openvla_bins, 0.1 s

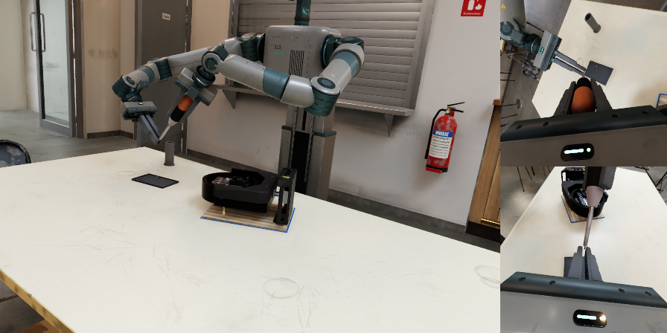R -336 -97 1457, 55 79 -27, -60 15 -78, 7. L -252 -173 1372, -57 59 58, 81 53 26, 35. Base. Camera 475, 8 -96 -26

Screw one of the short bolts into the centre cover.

127 127 128 128 128 128 17 128 128 128 128 128 128 51 128 128 128
